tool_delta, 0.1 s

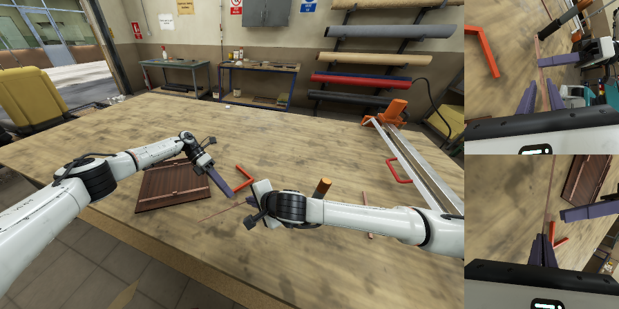R 68 498 349, -23 76 60, -34 -64 68, 3. L -11 475 361, 65 58 -49, 23 -76 -61, 27. Base. Camera 1339, 0 62 78, 100 0 0

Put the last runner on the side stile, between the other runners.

R500500500500500500497 L500500514500500500500 B500500500
